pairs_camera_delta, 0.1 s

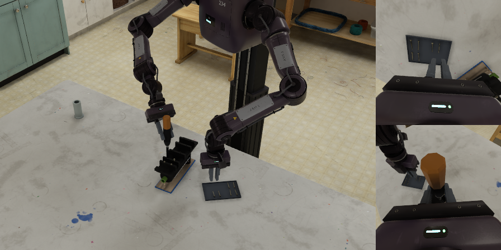R -82 43 1751, 30 94 -17, -92 23 -32, 28. L 105 210 1777, -1 79 61, -99 9 -14, 12. Base. Camera 1332, 1 -79 -61

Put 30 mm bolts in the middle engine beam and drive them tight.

R: position x=-1 y=+4 z=+5 rotation rx=+0.7 ry=-0.1 rz=+0.0 grip=-27 | L: position x=+0 y=+0 z=+0 | base forward=+0 left=+0 turn_left=+0.0
